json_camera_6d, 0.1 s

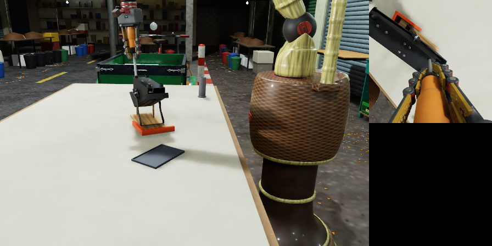R -210 -283 1260, 6 95 31, -89 -9 45, 25. Base. Camera 400, 1 -95 -31
{"arm": {"position": [-0.210, -0.283, 1.260], "rotation": [-0.453, 0.302, -0.839, -0.890, -0.092, 0.447], "gripper": 0.025}, "base": [0.000, 0.000, 0.000]}

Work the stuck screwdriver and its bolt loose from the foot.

{"arm": {"position": [-0.210, -0.286, 1.259], "rotation": [-0.453, 0.291, -0.843, -0.889, -0.083, 0.450], "gripper": 0.006}, "base": [0.000, 0.000, 0.000]}
